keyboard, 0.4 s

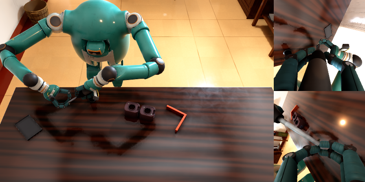R -367 1032 763, 69 72 -7, -62 54 -57, 0, tips 0 -7 129, 12 7 130, -12 5 131. L -284 934 742, -70 72 4, -70 -66 -29, 23, tips 0 19 145, 12 -19 147, -12 -23 147. Base. Camera 1935, 1 77 64, 100 -1 0

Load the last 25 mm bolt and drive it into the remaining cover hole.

R> a4 f5 w1 L> x15
